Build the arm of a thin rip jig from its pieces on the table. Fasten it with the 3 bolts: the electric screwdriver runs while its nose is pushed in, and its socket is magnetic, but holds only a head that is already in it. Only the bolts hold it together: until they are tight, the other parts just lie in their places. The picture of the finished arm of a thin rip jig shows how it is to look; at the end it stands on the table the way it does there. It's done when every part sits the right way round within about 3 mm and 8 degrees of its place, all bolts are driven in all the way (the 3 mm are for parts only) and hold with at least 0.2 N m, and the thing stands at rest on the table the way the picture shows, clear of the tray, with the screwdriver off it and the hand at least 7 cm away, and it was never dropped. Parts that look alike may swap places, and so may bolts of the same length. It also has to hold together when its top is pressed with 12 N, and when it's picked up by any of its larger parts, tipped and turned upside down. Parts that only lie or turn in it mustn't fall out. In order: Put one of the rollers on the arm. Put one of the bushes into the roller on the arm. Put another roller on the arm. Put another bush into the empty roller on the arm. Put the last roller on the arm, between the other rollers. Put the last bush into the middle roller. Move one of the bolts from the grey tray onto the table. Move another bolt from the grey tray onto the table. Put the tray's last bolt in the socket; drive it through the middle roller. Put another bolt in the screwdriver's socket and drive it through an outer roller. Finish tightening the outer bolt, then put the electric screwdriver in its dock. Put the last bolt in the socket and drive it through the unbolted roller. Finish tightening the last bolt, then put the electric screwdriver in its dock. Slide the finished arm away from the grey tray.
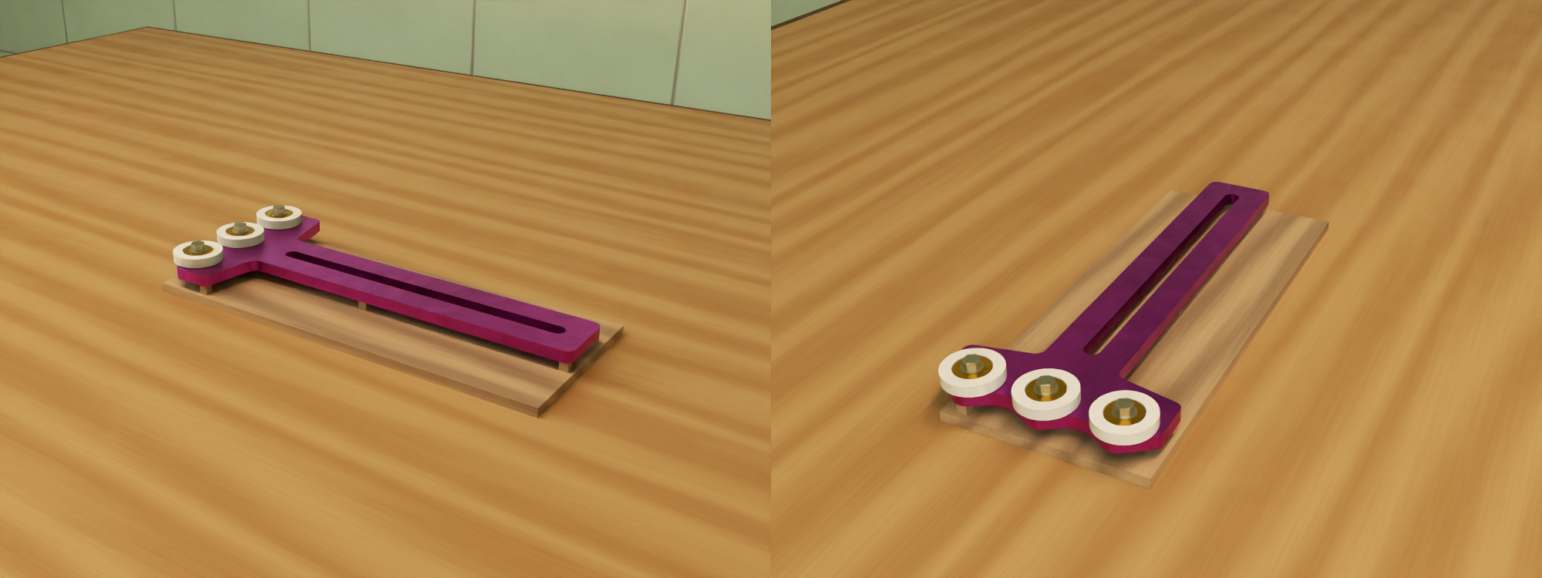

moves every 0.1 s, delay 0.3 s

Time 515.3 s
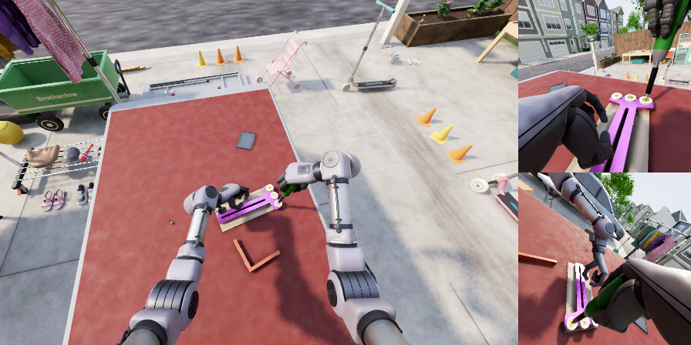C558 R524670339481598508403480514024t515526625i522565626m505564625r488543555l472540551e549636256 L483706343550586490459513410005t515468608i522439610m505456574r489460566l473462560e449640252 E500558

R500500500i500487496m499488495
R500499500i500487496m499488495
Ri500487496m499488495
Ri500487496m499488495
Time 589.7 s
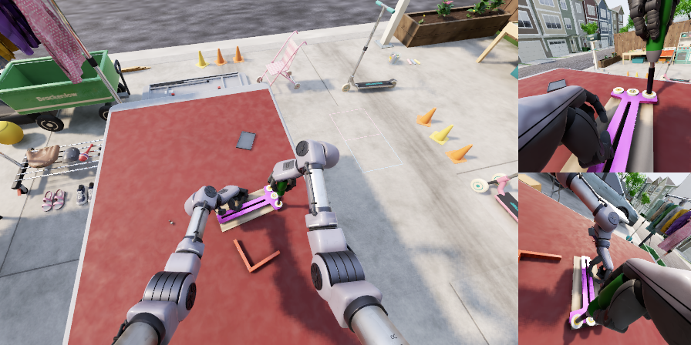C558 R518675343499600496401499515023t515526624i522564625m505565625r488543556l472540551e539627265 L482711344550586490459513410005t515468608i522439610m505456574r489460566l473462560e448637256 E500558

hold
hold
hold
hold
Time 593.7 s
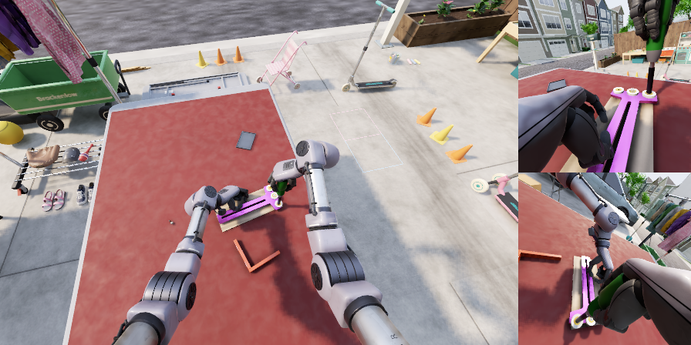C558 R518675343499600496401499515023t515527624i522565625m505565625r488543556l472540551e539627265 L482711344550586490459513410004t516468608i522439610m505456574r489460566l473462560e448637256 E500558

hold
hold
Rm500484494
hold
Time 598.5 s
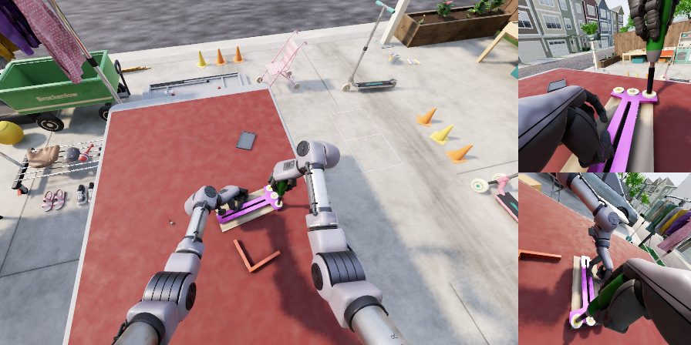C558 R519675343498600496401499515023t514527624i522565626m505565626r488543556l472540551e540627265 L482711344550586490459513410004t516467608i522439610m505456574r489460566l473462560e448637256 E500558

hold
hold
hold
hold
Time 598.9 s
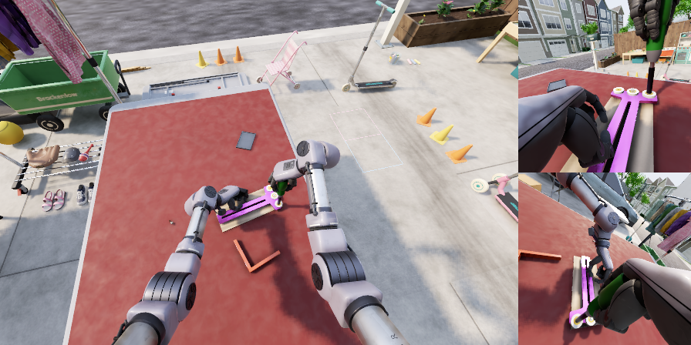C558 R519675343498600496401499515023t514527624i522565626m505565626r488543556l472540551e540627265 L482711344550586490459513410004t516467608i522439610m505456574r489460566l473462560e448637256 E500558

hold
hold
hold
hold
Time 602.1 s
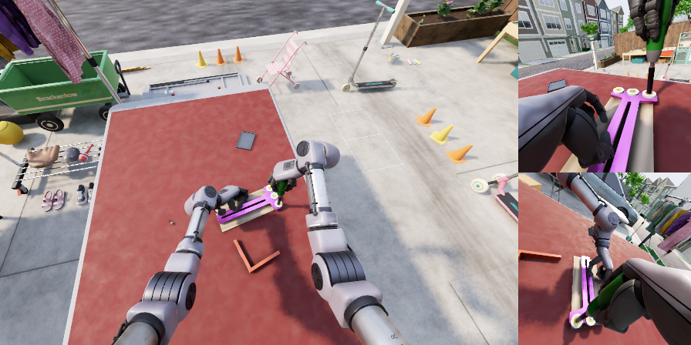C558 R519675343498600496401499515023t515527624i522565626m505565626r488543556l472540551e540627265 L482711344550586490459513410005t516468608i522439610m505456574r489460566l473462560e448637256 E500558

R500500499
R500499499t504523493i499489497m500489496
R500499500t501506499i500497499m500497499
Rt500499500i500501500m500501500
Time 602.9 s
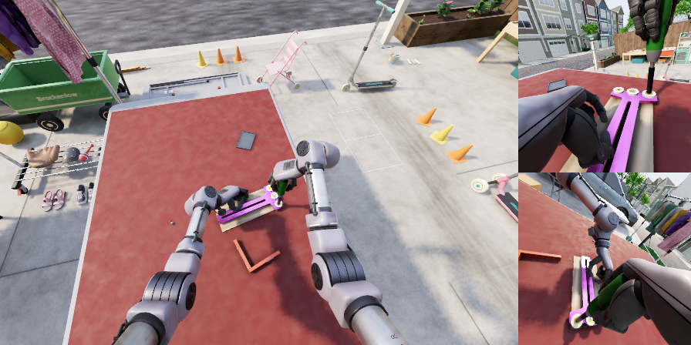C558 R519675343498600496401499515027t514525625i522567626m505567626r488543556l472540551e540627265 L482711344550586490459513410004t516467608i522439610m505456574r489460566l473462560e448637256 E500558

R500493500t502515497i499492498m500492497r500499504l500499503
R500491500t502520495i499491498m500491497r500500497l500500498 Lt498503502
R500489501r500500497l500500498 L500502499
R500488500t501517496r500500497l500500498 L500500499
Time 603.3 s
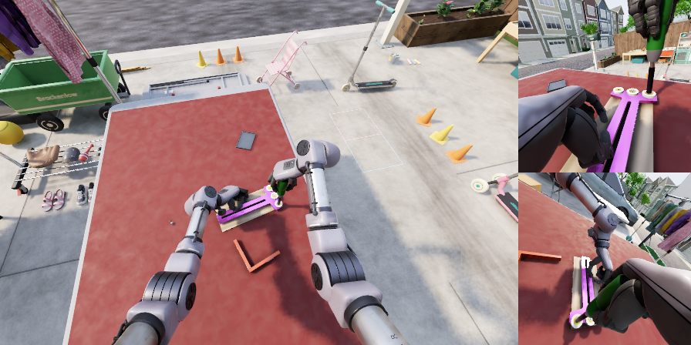C558 R519673342499600495401499515026t515525625i522566626m505566626r489540564l473538557e540627265 L482711344550586490459513410004t516467608i522439610m505456574r489460566l473462560e448637256 E500558

R500488500t501514496i499492497m500493497r500501497l500500498 L500495498
R500489500t502519495i499490497m500490496l500501498 L500491499
R500491500t503529490i499485495m500485494r500501498l500501498 L501487500t501499500
R500493501t504533487i499483494m500484493r500501498 L501486501t501498499
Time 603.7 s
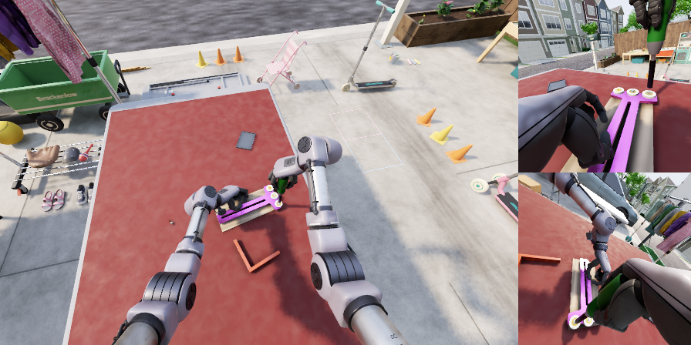C558 R519669343499600496401499515025t514526625i522566626m505566626r489540560l473538555e539627265 L482710344550586490459513410006t514469609i522439610m505456574r489460566l473462560e448637256 E500558

Rt504534487i499482494m500483493l500501498 L500492500
R500498500r500501499 L500498500t501499499
Rt505533487r500501499l500501499
Rt505532488i499484495
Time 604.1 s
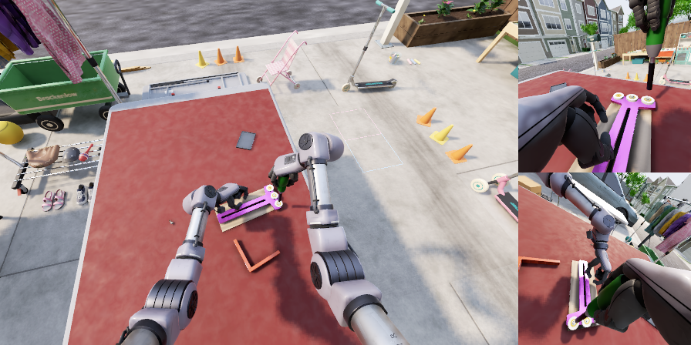C558 R519666343499600496401499515023t514527624i522565625m505565626r488542557l473539552e539627265 L482705344550586490459513410006t515469609i522439610m505456574r489460566l473462560e449639252 E500558

Rt505530489i499485495m500485494
Rt505529490
Rt505528490i499485495
Ri499486495m500486494
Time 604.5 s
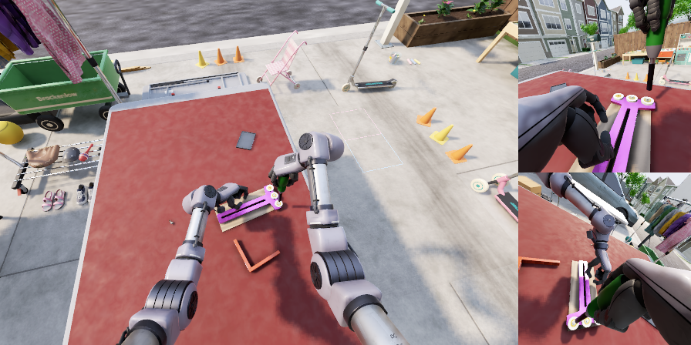C558 R519666342499600496401499515023t513527625i522565626m505565626r488543556l472540551e539627265 L482705344550586490459513410005t515468608i522439610m505456574r489460566l473462560e449640252 E500558

Rt504527490
hold
hold
Rt504529490i499485495m500486494
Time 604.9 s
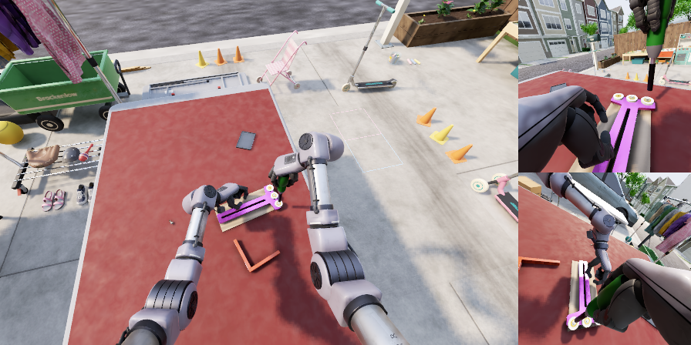C558 R519666342499600496401499515024t515527625i522565625m505565626r488543556l472540551e539627265 L482705344550586490459513410005t515468608i522439610m505456574r489460566l473462560e449640252 E500558

Rt504530489m500485494
Ri499484495
hold
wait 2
Rt503529490
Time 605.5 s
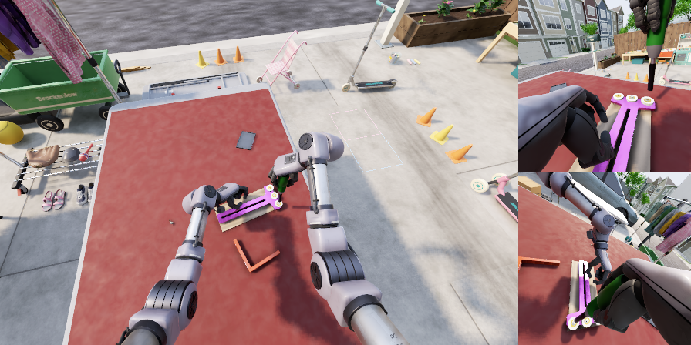C558 R519666342499600496401499515023t515527624i522565625m505565626r488543556l472540551e539627265 L482705344550586490459513410005t515468608i522439610m505456574r489460566l473462560e449640252 E500558

hold
Ri499485495
Rm500486494
hold
Rt504528490
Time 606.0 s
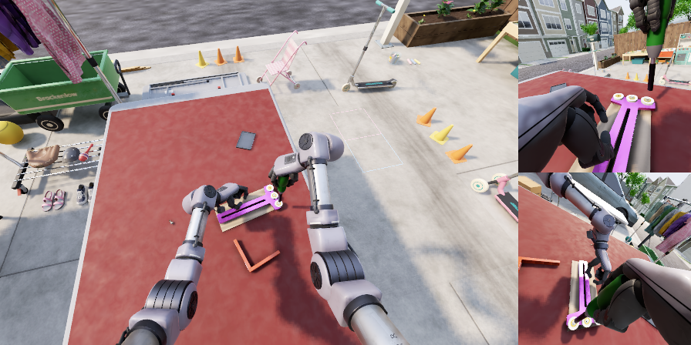C558 R519666342499600496401499515024t514527624i522565626m505565626r488543556l472540551e539627265 L482705344550586490459513410005t515468608i522439610m505456574r489460566l473462560e449640252 E500558

hold
hold
hold
Rt504529490
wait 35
Rt505529489
hold
hold
hold
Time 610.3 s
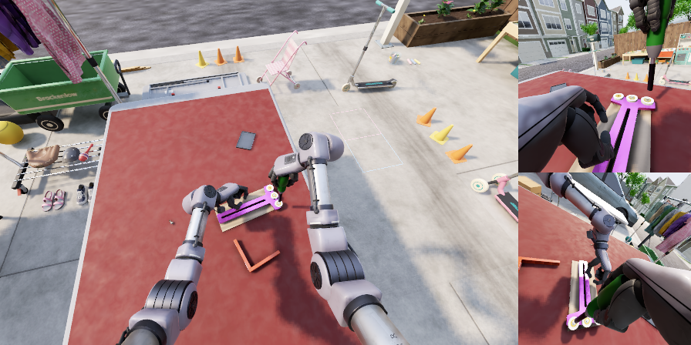C558 R519666342499600496401499515024t514527624i522565626m505565626r488543556l472540551e539627265 L482705344550586490459513410005t515468608i522439610m505456574r489460566l473462560e449640252 E500558

hold
hold
hold
hold
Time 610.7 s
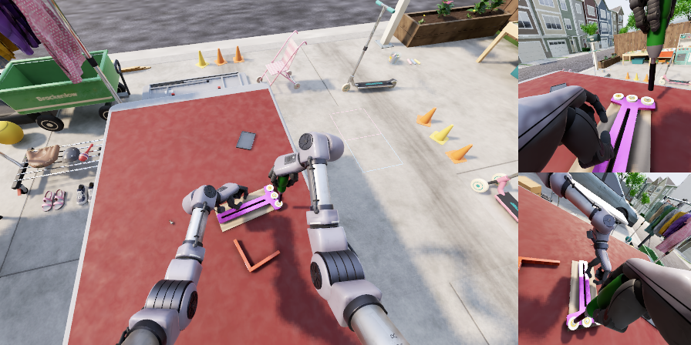C558 R519666342499600496401499515023t515527624i522566626m505565626r488543556l472540551e539627265 L482705344550586490459513410005t515468608i522439610m505456574r489460566l473462560e449640252 E500558

Rt503529489
hold
hold
hold
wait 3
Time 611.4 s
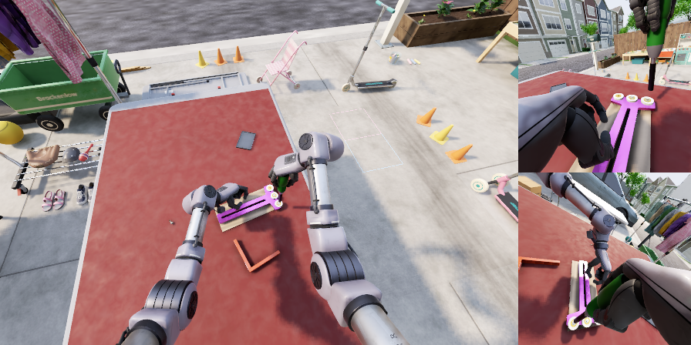C558 R519666342499600496401499515023t515527624i522566626m505565626r488543556l472540551e539627265 L482705344550586490459513410005t515468608i522439610m505456574r489460566l473462560e449640252 E500558

hold
hold
hold
hold
Rt503529489
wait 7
R500498500 L500499500
R500496500 L500497500
R499494500 L500494500
R500491501 L500490501
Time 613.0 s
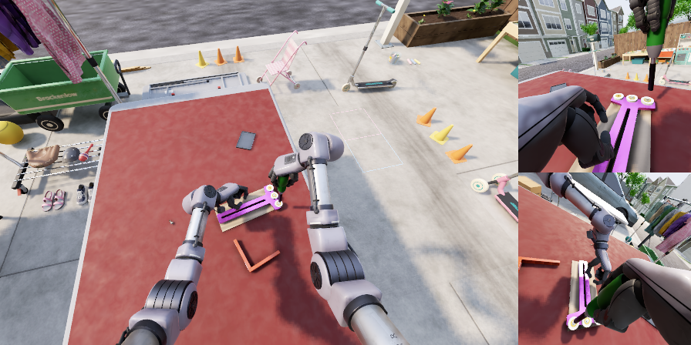C558 R519666342499600496401499515023t515527624i522565626m505565626r488543556l472540551e539627265 L482705344550586490459513410005t515468608i522439610m505456574r489460566l473462560e449640252 E500558

R500489501 L500487501
R500488501 L500487501
R500489500t503529489 L500490500
R500492500 L500493500
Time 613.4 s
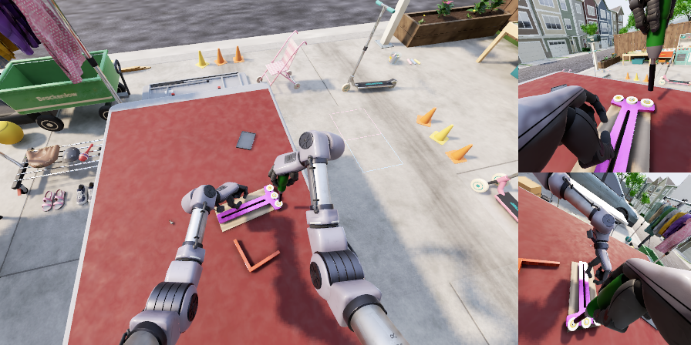C558 R519664342499600496401499515023t515527624i522566626m505565626r488543556l472540551e539626266 L482703344550586490459513410005t515468608i522439610m505456574r489460566l473462560e449640251 E500558

L501496500
R500498501
hold
hold
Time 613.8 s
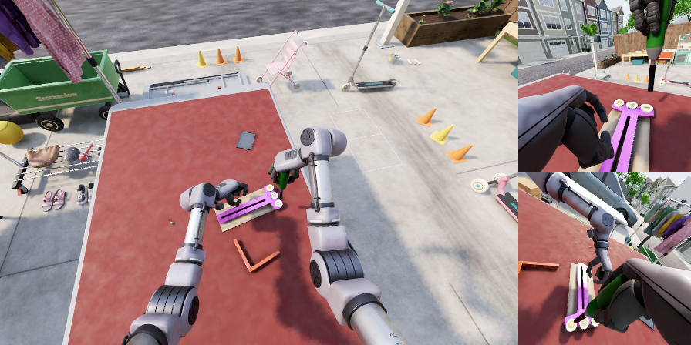C558 R519660342499600496401499515023t514527624i522565626m505566626r488543556l472540551e539626266 L482698344550586490459513410005t515468608i522439610m505456574r489460566l473462560e450641249 E500558

R500499500
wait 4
B495503494
B486509483
B475516471
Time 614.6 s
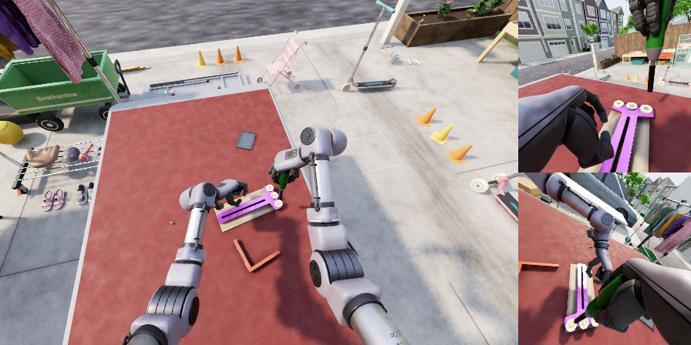C558 R519659342499600496401499515023t514527624i522565626m505566626r488543556l472540551e539626266 L482698344550586490459513410005t515468608i522439610m505456574r489460566l473462560e450641249 E500558

B465523459
B457528450
L499500499 B452532443
B450534440
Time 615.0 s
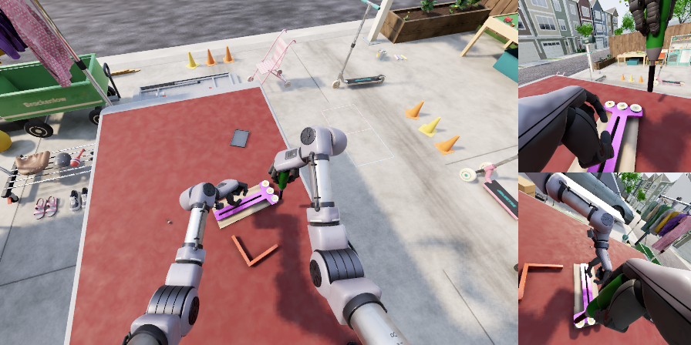C557 R522660339499600496401499516023t514527624i522565626m505566626r488543556l472540551e542626265 L486698341550586489458513410005t515468608i522439610m505456574r489460566l473462560e453642248 E500558

B448536438
B450534440
B455531445
B462526453
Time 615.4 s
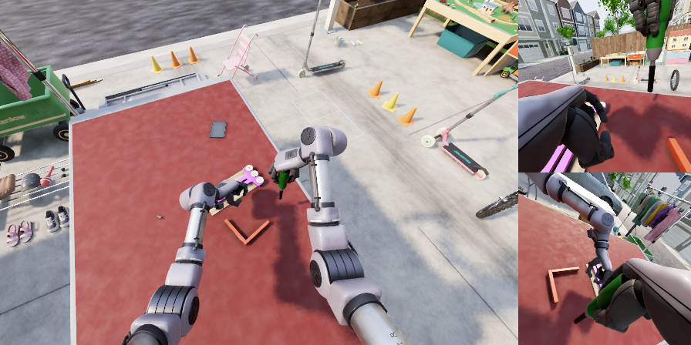C558 R523661339499600496401499517023t514527624i522565626m505566626r488543556l472540551e542627267 L486699341550586489458513410005t515468608i522439610m505456574r489460566l473462560e453643249 E500558

B469521463
B477514473
B488507486
hold
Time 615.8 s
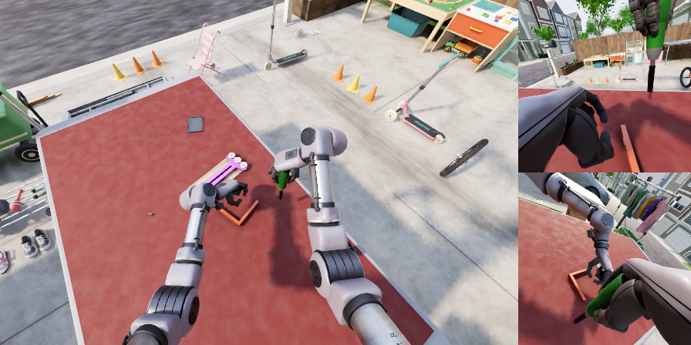C558 R519658340498600496401499516023t514527624i522565626m505566626r488543556l472540551e538624266 L482696341550586490458513410005t515468608i522439610m505456574r489460566l473462560e449640249 E500558

hold
hold
hold
hold
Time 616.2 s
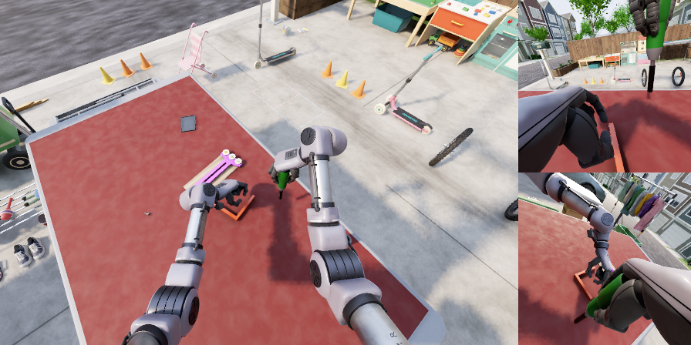C558 R521660340499600496401499516023t514527624i522565626m505566626r488543556l472540551e541627263 L485699342550586490458513410005t515468608i522439610m505456574r489460566l473462560e452642247 E500558

hold
Rt504529489
hold
hold
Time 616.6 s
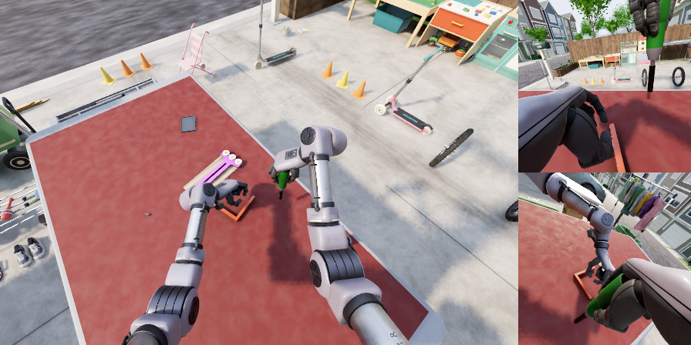C558 R522660340499600496401499516023t514527624i522565626m505566626r488543556l472540551e541627263 L485699341550586490458513410005t515468608i522439610m505456574r489460566l473462560e452642247 E500558

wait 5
Rt505529489
hold
R503498500 L498500500
R506497500500501500500i499484495 L494500500500499501500
R511495500500503501500 L488500499500498502500
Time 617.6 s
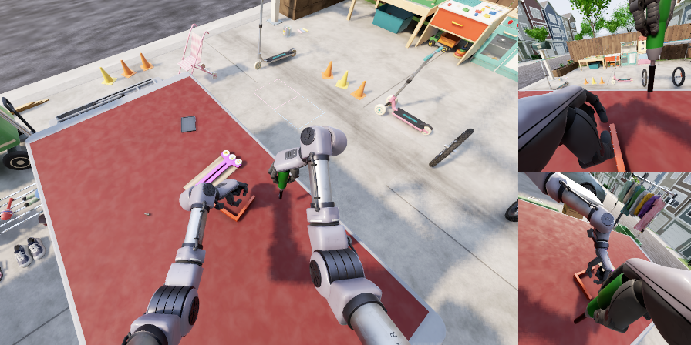C558 R522660340499600496401499516023t514527624i522565626m505566626r488543556l472540551e541627263 L485699341550586490458513410005t515468608i522439610m505456574r489460566l473462560e452642247 E500558

R516493499501504501500t503529489 L483500498500497502500
R523491498501505501500 L477500498499496503500
R528490498501506502500 L471501497499496505500
R534488497501507502500t503528490 L466500497500495505500
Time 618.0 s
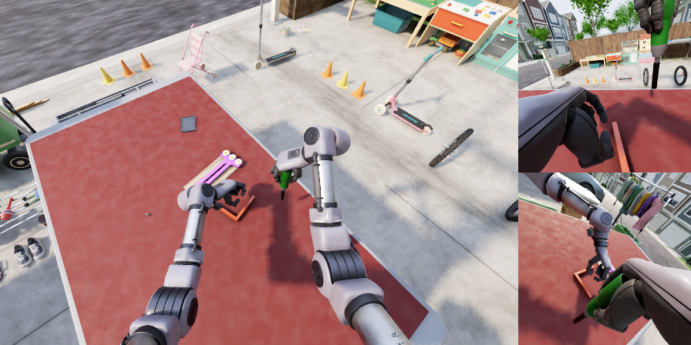C558 R524659340498600496402499518023t515527624i522566626m505566626r488543556l472540551e543627263 L482699341549587491459513409005t515468608i522439610m505456574r489460566l473462560e451643246 E500558

R539485494502508502500 L460500496500494506500
R541484492502509502500 L457501495499493506500
R542485490502508502500 L456501495499493507500
R541486487502507501500 L456501495499493507500
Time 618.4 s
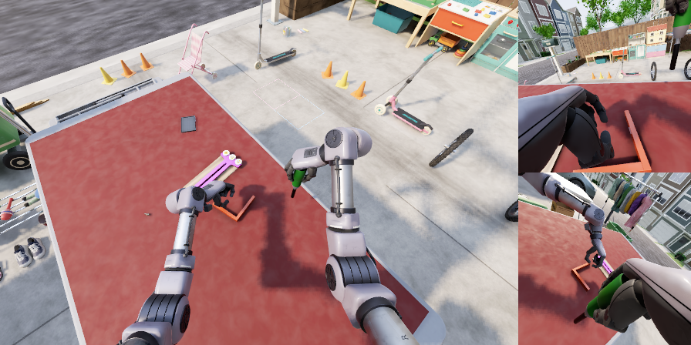C558 R536655339495600498404496527023t515527624i522566626m505566626r488543556l472540551e552631261 L469699340544590493465510407005t515468608i522439610m505456574r489460566l473462560e446646243 E500558

R541487483502506501500 L455500495499493507500
R538488479501505501500i499485495 L455500495499493507500
R535490476501504500500 L455500496500493507500
R532491472501503499500 L454500496500493507500
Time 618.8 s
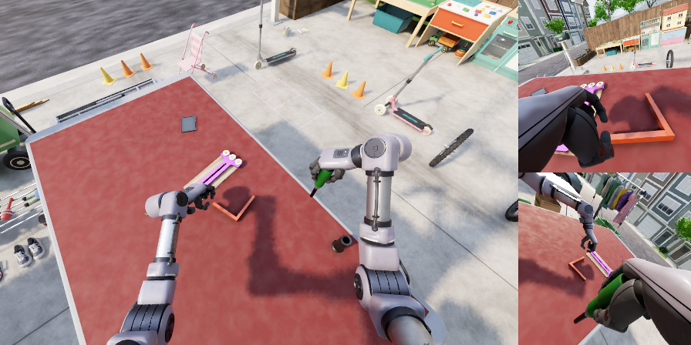C558 R554649334493600502408493538023t515527624i522565626m505566626r488543556l472540551e569635254 L449699339535594496474506404005t515468608i522439610m505456574r489460566l473462560e437648238 E500558

R528493468 L454501495499493507500
R522496466499500499500 L456500496499493507500
R517498464498498499500 L456500497500493507500
R511499465497497499500 L456500496500493507500
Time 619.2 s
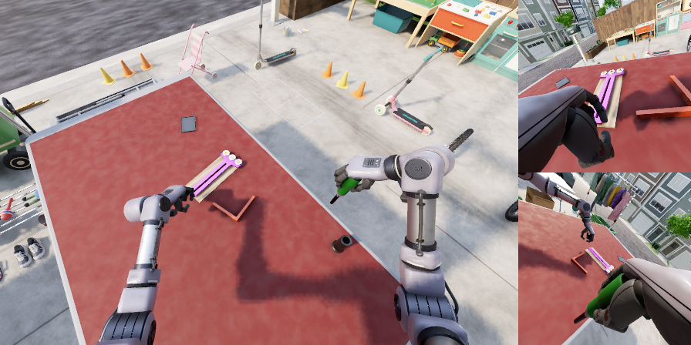C558 R569644323494600505410492544023t515527624i522565626m505566626r488543556l472540551e589636242 L429700337526597499484503401005t515468608i522439610m505456574r489460566l473462560e427648235 E500558

R507500468496497499500 L456501496499493507500
R503501475497498499500 L457501497499493507500
R502501481498498499500 L457500498500493507500
R501500485498498500500 L460500497500493506500
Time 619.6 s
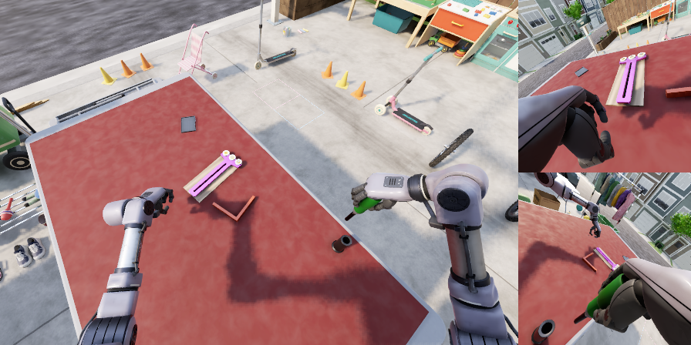C558 R577643307496600503409495542023t515527624i522565626m505566626r488543556l472540551e609632226 L408700335516599501495501400005t515468608i522439610m505456574r489460566l473462560e417646233 E500558

R499499491498498500500 L466500497499494505500
R500499496 L473500498499496505500
L479499499500497504500
L486500499500497503500
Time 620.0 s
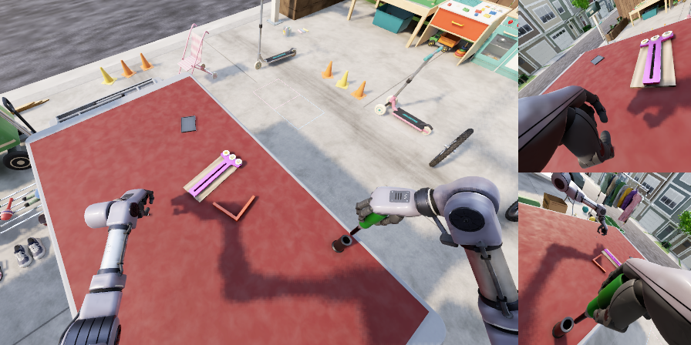C558 R578644297497600499408498539023t515527624i522565626m505566626r488543556l472540551e617626217 L390700334506600501505501400005t515468608i522439610m505456574r489460566l473462560e410643233 E500558

L490500499
R500499500 L495500500
hold
hold
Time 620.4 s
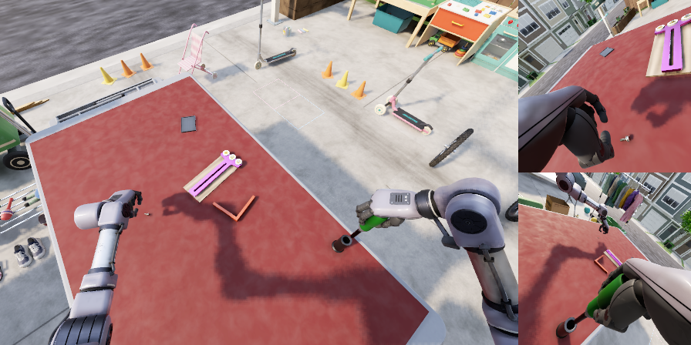C558 R577644296497600498408498538023t515527624i522565626m505566626r488543556l472540551e618626217 L380700333501600500511500401005t515468608i522439610m505456574r489460566l473462560e407642233 E500558

hold
hold
hold
hold
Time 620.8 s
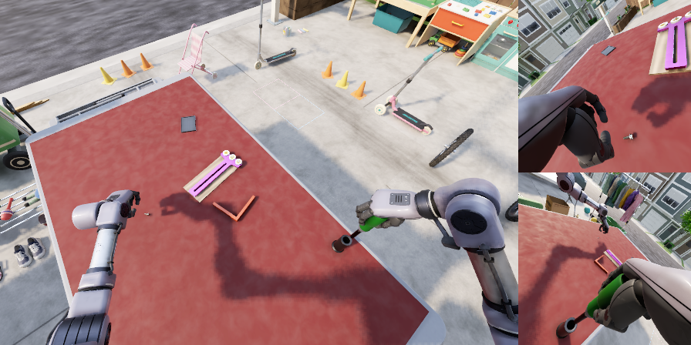C558 R577644296497600498408498538023t515527624i522565626m505566626r488543556l472540551e618626217 L378700333500600500511500401005t515468608i522439610m505456574r489460566l473462560e407641234 E500558

hold
hold
L500500500
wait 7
R500500501
R500502501
R500505500m500486495
R501511499
R501516499500500501500
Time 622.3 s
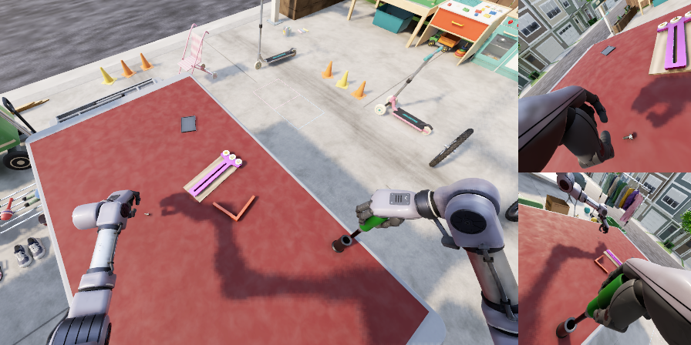C558 R577645296497600498408498538023t515527624i522565626m505566626r488543556l472540551e618626217 L378700333500600500511500401005t515468608i522439610m505456574r489460566l473462560e407641233 E500558

R501518500t503528490
R501517500m500486494
R500515500501500500500
R500513500t503527490
